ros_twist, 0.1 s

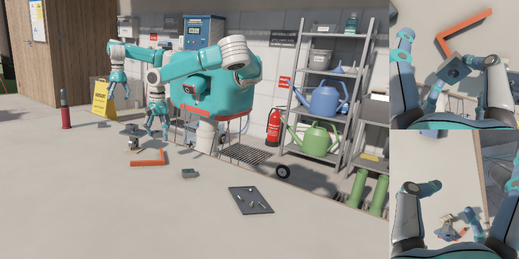R 395 -248 179, 0 1 -100, -58 81 1, 54, tips 0 -33 123, 96 0 109, 0 34 123, -96 0 108. L 453 159 121, 0 0 -100, 98 -19 0, 39, tips 0 25 123, 75 0 121, 0 -27 123, -81 0 120. Base. Camera 1041 986 470, -66 -69 -31, -73 68 6

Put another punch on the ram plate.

right_twist: {linear: {x: 0.000, y: 0.000, z: 0.000}, angular: {x: 0.00, y: 0.00, z: 0.00}}
right_gripper: {position: 0.054}
right_thumb: {thumb_x: 0.000, thumb_y: 0.000, thumb_z: 0.000}
right_index: {index_x: 0.000, index_y: 0.000, index_z: 0.000}
right_middle: {middle_x: 0.000, middle_y: 0.000, middle_z: 0.000}
right_ring: {ring_x: 0.000, ring_y: 0.000, ring_z: 0.000}
left_twist: {linear: {x: 0.071, y: -0.223, z: 0.029}, angular: {x: 0.01, y: 0.00, z: -1.17}}
left_gripper: {position: 0.024}
left_thumb: {thumb_x: 0.000, thumb_y: 0.000, thumb_z: 0.000}
left_index: {index_x: 0.000, index_y: 0.000, index_z: 0.000}
left_middle: {middle_x: 0.000, middle_y: 0.000, middle_z: 0.000}
left_ring: {ring_x: 0.000, ring_y: 0.000, ring_z: 0.000}
cmd_vel: {linear: {x: 0.000, y: 0.000}, angular: {z: 0.00}}
